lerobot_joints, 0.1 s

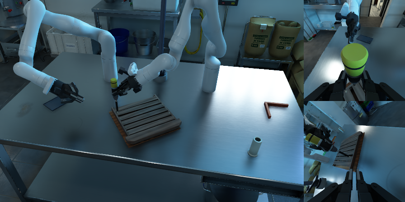R joints -53 58 -31 92 -28 72 81, 484 -350 140, 0 89 -47, 59 -38 -71, 7. L joints 26 37 -7 106 -89 38 -49, 452 -147 192, 5 -81 -59, -100 -6 0, 31. Camera 1415 219 914, -78 -15 -61, -19 98 0
{"right_j1.pos": -53.1, "right_j2.pos": 57.9, "right_j3.pos": -31.3, "right_j4.pos": 91.5, "right_j5.pos": -28.1, "right_j6.pos": 71.6, "right_j7.pos": 81.3, "right_grip.pos": 8, "left_j1.pos": 26.1, "left_j2.pos": 36.9, "left_j3.pos": -7.2, "left_j4.pos": 106.1, "left_j5.pos": -88.6, "left_j6.pos": 38.0, "left_j7.pos": -48.8, "left_grip.pos": 37}

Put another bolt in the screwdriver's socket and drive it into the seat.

{"right_j1.pos": -51.9, "right_j2.pos": 55.0, "right_j3.pos": -28.0, "right_j4.pos": 92.6, "right_j5.pos": -28.2, "right_j6.pos": 71.5, "right_j7.pos": 74.0, "right_grip.pos": 10, "left_j1.pos": 26.1, "left_j2.pos": 36.8, "left_j3.pos": -7.2, "left_j4.pos": 106.1, "left_j5.pos": -88.6, "left_j6.pos": 38.1, "left_j7.pos": -48.8, "left_grip.pos": 0}
